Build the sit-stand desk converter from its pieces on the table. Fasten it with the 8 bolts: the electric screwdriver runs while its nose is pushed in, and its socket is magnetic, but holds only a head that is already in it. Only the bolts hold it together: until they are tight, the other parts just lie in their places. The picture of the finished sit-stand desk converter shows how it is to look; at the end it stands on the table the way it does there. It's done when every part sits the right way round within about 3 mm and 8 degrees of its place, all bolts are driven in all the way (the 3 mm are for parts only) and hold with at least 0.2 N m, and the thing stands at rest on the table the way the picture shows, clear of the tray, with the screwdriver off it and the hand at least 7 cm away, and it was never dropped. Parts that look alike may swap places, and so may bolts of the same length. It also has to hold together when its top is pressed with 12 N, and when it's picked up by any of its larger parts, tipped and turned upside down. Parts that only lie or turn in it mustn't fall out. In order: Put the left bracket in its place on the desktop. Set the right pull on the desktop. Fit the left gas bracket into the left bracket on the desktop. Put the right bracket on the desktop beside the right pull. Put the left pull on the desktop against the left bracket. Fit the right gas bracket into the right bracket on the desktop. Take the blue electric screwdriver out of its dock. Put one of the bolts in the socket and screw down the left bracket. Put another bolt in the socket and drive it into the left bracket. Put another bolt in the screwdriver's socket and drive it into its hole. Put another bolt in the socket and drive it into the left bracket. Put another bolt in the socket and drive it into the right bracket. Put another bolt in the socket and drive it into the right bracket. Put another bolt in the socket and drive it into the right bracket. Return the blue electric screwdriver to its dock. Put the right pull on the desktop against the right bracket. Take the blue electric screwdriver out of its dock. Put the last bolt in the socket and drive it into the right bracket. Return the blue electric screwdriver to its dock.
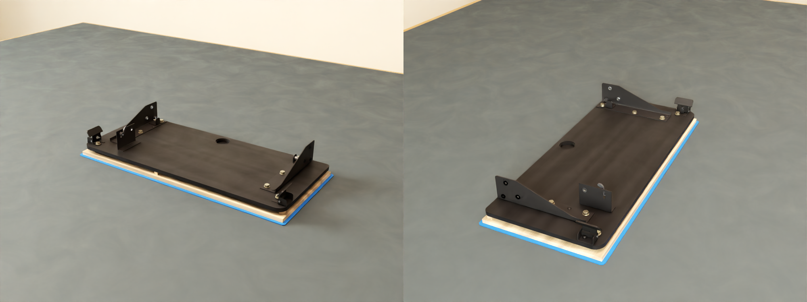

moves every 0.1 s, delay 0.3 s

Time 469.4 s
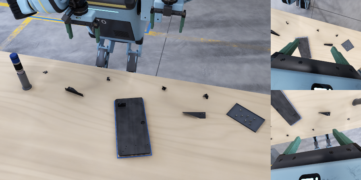C546 R447657481500600500403500524110e381632507 L534649489500600500597500477110e595612531

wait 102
R500496500 L500496500e499494503
R500489501e504499498 L500489501e498484507
R500481501499500500500 L500482501499500500500e497474509
R500476501 L500476501e497468510
R500471501 L500472501e497462510
R500469501 L500469501e497459510
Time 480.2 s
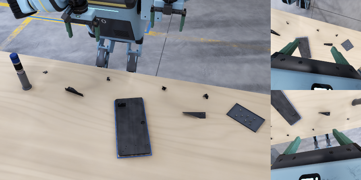C546 R447655481500600500403500524110e381631507 L534646489500600500597500477110e594609533

R500469500 L500468500499500500500e498457509
R500471500499500500500 L500471500e499457507
R500476500 L500476500e501459504
R500483499501500500500 L500483499501500500500e502465501
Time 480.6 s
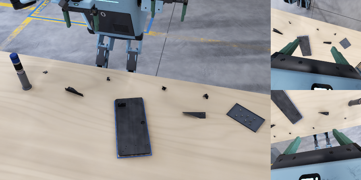C546 R447642482500600499403500524110e383620509 L534634489500600499597500477110e592593538

R500492498e505496503 L500491498e502474498
R500501498501500500500 L500499497501500500500
L500503498
hold
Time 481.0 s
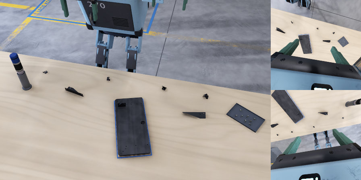C546 R447630482500600499403500524110e384608512 L534622489500600500597500477110e590576541

hold
hold
hold
R500500499
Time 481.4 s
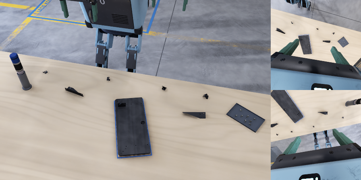C546 R447632481500600500403500524110e384610511 L534623488500600501597500477110e590575540

hold
L500499501
hold
hold
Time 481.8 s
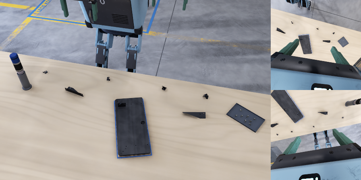C546 R447631481500600500403500524110e384609511 L534623488500600500597500477110e590575540

hold
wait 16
L502501499500499501500
L504503498500498503500
L506504497500497504500
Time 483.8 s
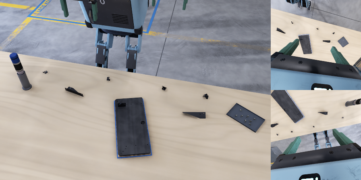C546 R447631481500600500403500524110e384609511 L534623489500600500597500477110e590575540

L507505496500495505500e507508504
L508507495500494506500
L509509495501494507500e512515505
L510511494501493509500e513517505
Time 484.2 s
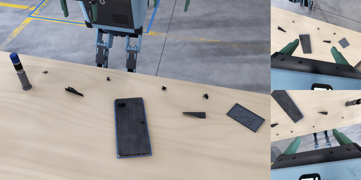C546 R447631481500600500403500524110e384610511 L536624487494600500598506482110e593579541

L510513493501492510500
L510516492502492511500e515525503
L508520491502492512500
L506521491503492512500e514530501
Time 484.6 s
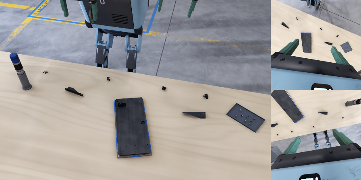C546 R447631481500600500403500524110e384610511 L540628485483599500598517491110e597584543

L503524491504493513500
L499526491504493513500
L494528490504494513500
L489530490505495513500e506536491
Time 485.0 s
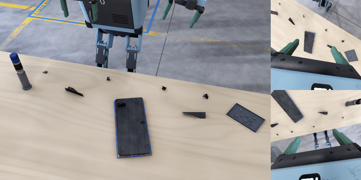C546 R447631481500600500403500524110e384610511 L543637481465594502594535504110e604597543

L483531491506496513500e504540487
L478531492506497513500
L473530492506499512500
L467530494507500510500e494539477
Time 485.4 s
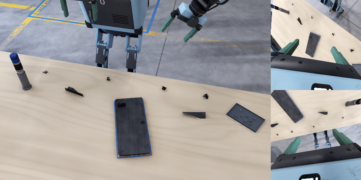C546 R447631481500600500403500524110e384610511 L539650477446584505584553515110e608613541

L462529495507501510500e491535475
L459526497506502509500
L457528501507504507500e485529472
L456520502505505505500e482520473
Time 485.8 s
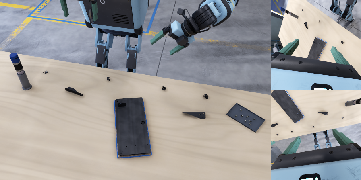C546 R447630481500600499403500524110e384609512 L524664473431571513572566522110e606632530

L455521505505505504500e480517472
L455520507505505503500e480515473
L458519510505506502500e479512473
L461515511504506501500e478508474
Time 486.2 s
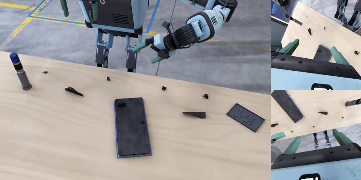C546 R447631481500600499403500524110e384609511 L507674474426564523568570524110e600641520

L464515512503506500500e478505476
L467514513502506499500e478503478
L471512512501506498500e479501480
L475512512500506498500e481499482
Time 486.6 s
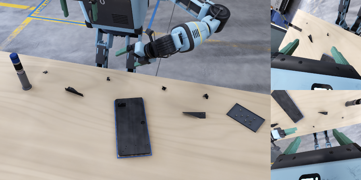C546 R447631481500600500403500524110e384609511 L487683479428560536569569522110e588647505

L479511511500505498500
L482509510500504497500e485497486
L486507509500504497500
L489506507500503498500e489496491
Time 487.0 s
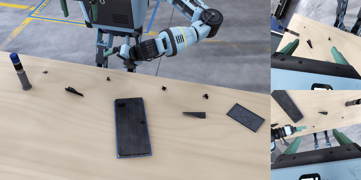C546 R447631481500600500403500524110e384609511 L476688484433561542572567517110e581648499

L492505505500502499500
L495503503
L498502502500501499500
hold
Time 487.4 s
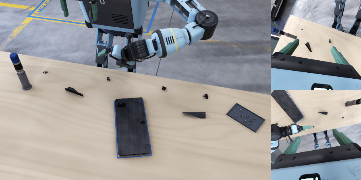C546 R447631481500600500403500524110e384609511 L470691488438564545575564513110e574646493

L500500500500500500500
hold
hold
hold
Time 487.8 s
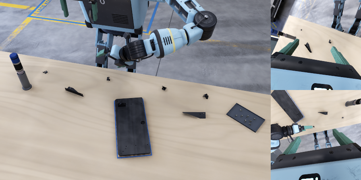C546 R447631481500600500403500524110e384609511 L469692488439564546576564512110e573647493

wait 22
R502501499500499499500
R503501497499498498500
R505502495498498497500
R506502494497497495500
R508503493496496494500e495501501
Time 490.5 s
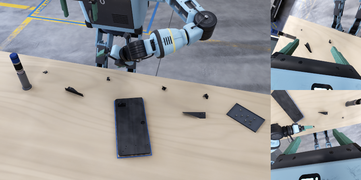C546 R447631481501600499403501523110e385610511 L469692488438564546576564512110e574647493

R508503491495495494500
R510502490495494493500
R512503488494493492500e496504501
R513502486492493491500
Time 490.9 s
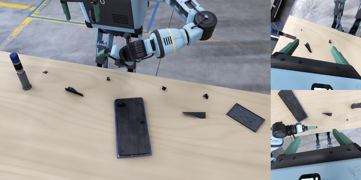C546 R450632478508600494402509517110e383611511 L469692488438564546576564513110e574647493

R514501485491492491500e494504501
R514502484490491490500
R515498483488491490500e493505501
R515496483487490490500
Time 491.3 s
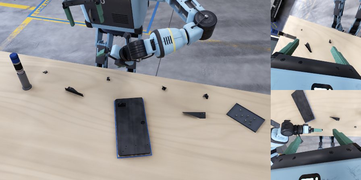C546 R456633472521597486403522505110e381613512 L469691488438564546576564512110e573647493

R515495482485489490500e492506502
R516493481484489489500
R515490480482489489500e492508502
R515489480480488490500e490507502
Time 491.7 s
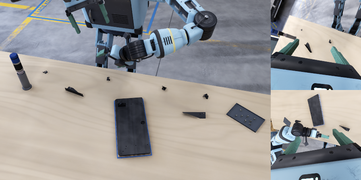C546 R462633464538588473408535485110e378616512 L469691488438564546576564512110e574647493

R514486482478488490500 Le500498499
R512483483477488490500e491510503
R511478485475489491500
R509480486474490492500e490510503 L500502501
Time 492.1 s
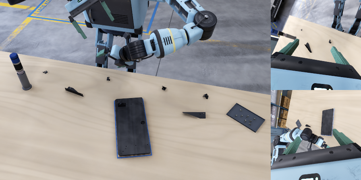C546 R468629457555574460417541462110e376618513 L469692488438564546576564512110e574647493

R508476489472490492500e490509503
R506473492470490492500e490509504
R504470494468492493500
R501467493465495495500e493507503
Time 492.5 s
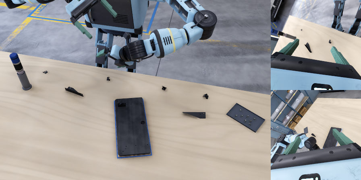C546 R474620450571548448431531434110e372623514 L469692489438564546576564513110e573646493

R500463494463497497500e495500502
R501461498462499499500e497497501
R503463505462498500500e499496501
R505467513463496502500
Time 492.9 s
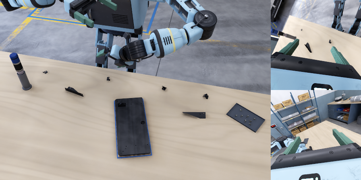C546 R475607446581514442442499419110e369626515 L469692488438564546576564513110e573646493

R507472520463495504500
R509481526463494505500
R511487531463492507500e499496500
R512496535464490509500
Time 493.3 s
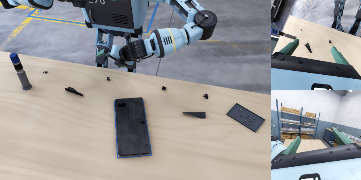C546 R477590448583482448446453430110e368624516 L469691488438564546576564512110e573646493

R512505537466489511500e500495501
R511513538466488513500
R509523537468487514500e500496501
R506532534469487516500e500499500
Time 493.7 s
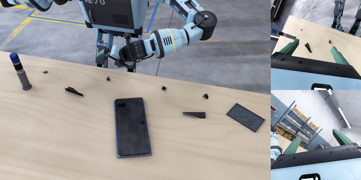C546 R481585462591468473460417462110e367622516 L469692489439564546576564513110e574647492

R503538530471487518500
R499543526472487519500e500494500
R495546522474487519500
R490549516476487521500e501496500
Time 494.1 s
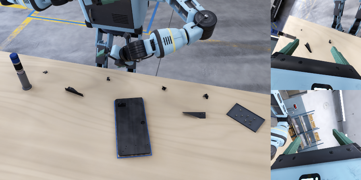C546 R486596480599488507487401509110e367619517 L469692488438564546576564513110e573646493

R485549512477487522500e501496500
R481551506480488522500e501497500
R477549501482489522500e500495500
R473544498483490523500e500494501
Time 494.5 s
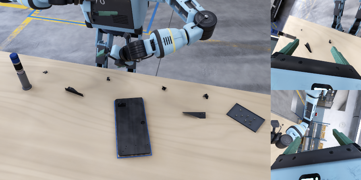C546 R483614488595519523508410542110e367618517 L469691488438564546576564512110e574646493

R470542495484491523500e500496501
R469536492485492522500e501494501
R467535489487493522500e501496500
R466528488489494521500e501496500
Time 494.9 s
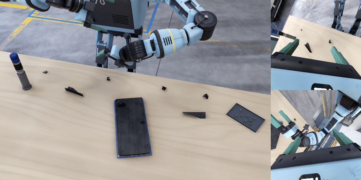C546 R473636489578557527526432568110e367617517 L469692489439564546576564513110e574647493

R466524488490495520500e500497500
R466519487491496519500
R468516488492496518500e501497501
R470511488492497517500
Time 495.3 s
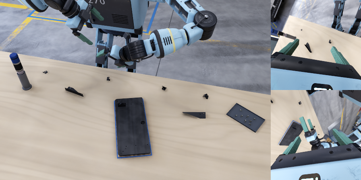C546 R457652484549585519537460584110e366615517 L469691488438564546576564512110e574646493

R473509489494498515500e501498500
R474508490495499513500
R477505491495499512500e500500500
R481502493496499511500
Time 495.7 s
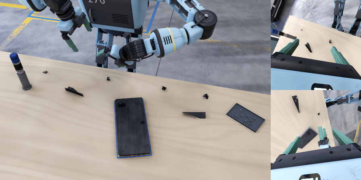C546 R444658480526596510540479589110e367613518 L469691488438564546576564512110e573645493

R484503494497499509500
R487501495498499507500e500500500
R491500496498500505500
R494500498
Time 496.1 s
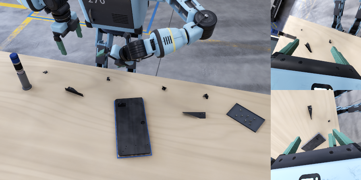C546 R434661476508600504541493591110e367613518 L469691488438564546576564512110e573646493

R497500499
R499500500500500501500
hold
hold
